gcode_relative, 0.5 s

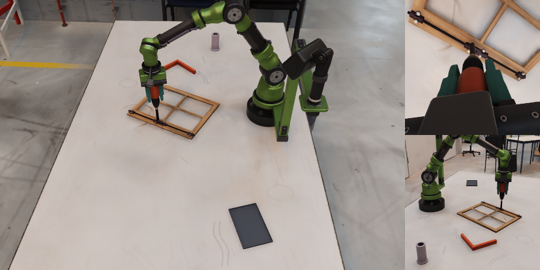R 449 72 134, 0 -1 -100, -97 -26 0, 37. Camera 219 1229 1043, 3 -72 -69, -100 -4 -1

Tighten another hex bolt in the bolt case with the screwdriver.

G91 G1 X-0.1 Y0.0 Z0.0 A-0.1 B0.0 C20.6 S0.0
